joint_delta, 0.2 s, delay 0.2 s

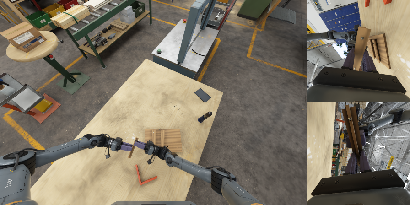R joints 9 19 -78 71 13 46 85, 279 123 154, 30 93 22, -46 -6 89, 14. L joints 39 56 -102 85 -16 56 78, 251 164 142, -20 -96 -19, 47 7 -88, 28. Torso joints 579. Base. Head 0 64. Camera 222 0 930, 44 0 -90, 0 -100 0

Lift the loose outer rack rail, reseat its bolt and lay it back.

R500500500500500500500486 L500500500500500500500472 B500500500 E501500
